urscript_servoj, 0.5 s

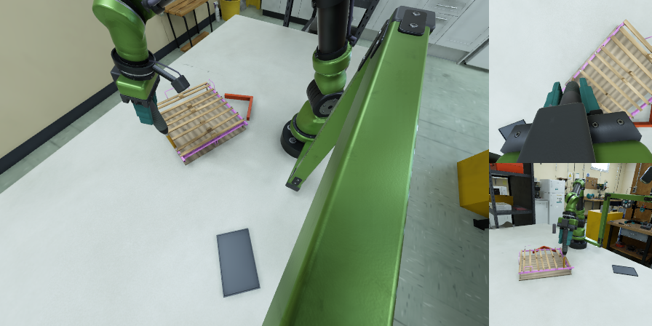R joints -32 17 7 94 -23 60 -2, 386 289 213, 27 15 -95, 47 -88 0, 34. Camera 12 444 528, 23 -41 -88, -87 -49 0
servoj([-0.5663, 0.2945, 0.1223, 1.6432, -0.3971, 1.0485, -0.0323])
rq_move(162)

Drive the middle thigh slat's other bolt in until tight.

servoj([-0.5661, 0.2944, 0.1224, 1.6501, -0.3953, 1.0410, -0.0292])
rq_move(255)
